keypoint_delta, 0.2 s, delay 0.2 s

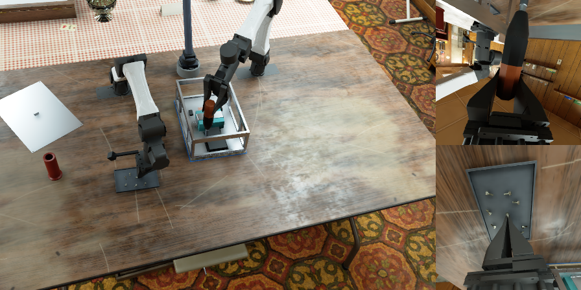R -159 1296 885, -4 100 -2, -33 0 95, 2. L 70 1112 1043, -40 33 -85, 91 1 -43, 34. Camera 2071, 7 78 63, 100 -9 0

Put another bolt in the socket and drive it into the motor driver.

R500500500498500504501500496 L500500500490500505508500496
